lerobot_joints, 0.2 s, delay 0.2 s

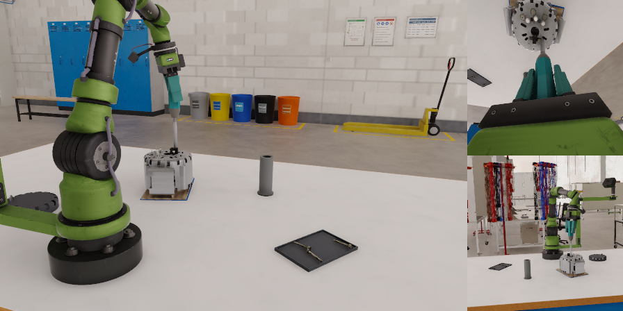R joints 7 16 24 85 -45 92 43, 436 52 274, 14 -16 -98, 78 63 0, 36. Camera -504 -452 383, 91 31 -26, 33 -94 1
{"j1.pos": 6.9, "j2.pos": 15.7, "j3.pos": 23.7, "j4.pos": 84.5, "j5.pos": -44.8, "j6.pos": 91.5, "j7.pos": 43.1, "grip.pos": 38}

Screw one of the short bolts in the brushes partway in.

{"j1.pos": 7.0, "j2.pos": 15.3, "j3.pos": 23.7, "j4.pos": 84.9, "j5.pos": -44.7, "j6.pos": 91.6, "j7.pos": 42.9, "grip.pos": 27}
